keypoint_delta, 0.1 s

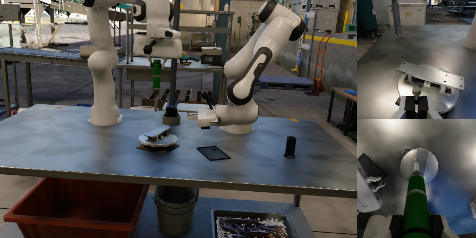R -80 171 1425, 0 100 1, -94 -1 33, 30. L 67 392 1454, -99 11 7, 7 0 100, 3. Camera 1309, 1 27 96, 100 -4 0

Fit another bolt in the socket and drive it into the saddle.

R549487509473500510528501490 L500500500500500495500500504
